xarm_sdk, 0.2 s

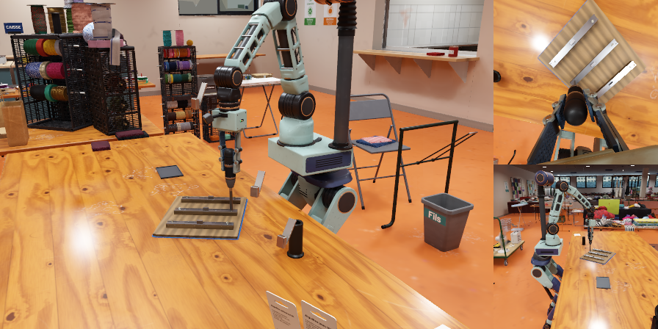R 378 170 183, 0 0 -100, 50 -87 0, 35. Base. Camera 881 1400 620, -39 -86 -31, -91 42 -2
arm.set_servo_cartesian([377.6, 170.5, 182.8, 179.7, -0.1, 29.9])
arm.set_gripper_position(216)
base.move(0.0, 0.0, 0.0)

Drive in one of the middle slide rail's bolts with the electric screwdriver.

arm.set_servo_cartesian([377.6, 170.5, 178.8, 180.0, 0.1, 29.9])
arm.set_gripper_position(157)
base.move(0.0, 0.1, 0.0)
